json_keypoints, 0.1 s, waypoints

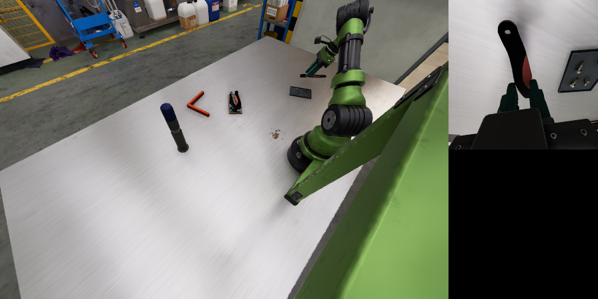R 274 -463 52, 32 18 -93, -57 82 -4, 21. Camera 29 451 532, 38 -38 -84, -70 -71 0
{"arm": {"points": [235.4, -485.5, 163.7, 285.6, -480.3, 52.9, 262.0, -446.6, 51.4]}}

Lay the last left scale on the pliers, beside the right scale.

{"arm": {"points": [268.4, -419.0, 184.6, 309.4, -405.6, 71.2, 281.6, -382.2, 69.7]}}
